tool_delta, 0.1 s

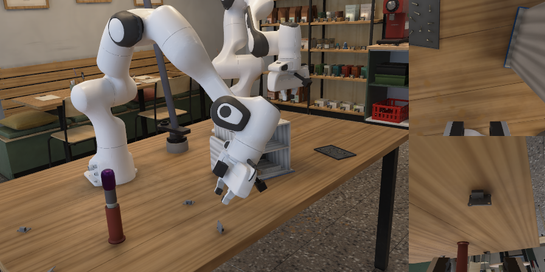R 22 476 982, -51 85 -16, 26 -3 -97, 50. L 322 335 1552, -1 100 -1, -83 -1 -55, 24. Camera 1343, -2 30 96, 100 6 0

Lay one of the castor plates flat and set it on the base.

R510503532499497493500 L489447500501500496500
